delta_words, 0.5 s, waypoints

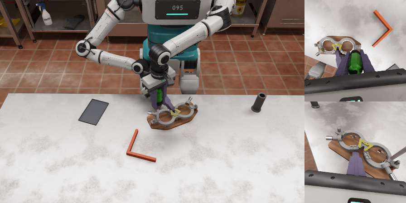R 100 959 819, 60 64 -47, -62 0 -79, 0. L 29 821 731, 0 100 0, -82 0 -57, 33. Base. Camera 984, 0 74 67, 100 0 0

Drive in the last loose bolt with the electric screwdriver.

R left 3 down 14 away 2 tipaway 1 tipleft 2 L down 6 near 1 tipaway 0 close 23 B500500500
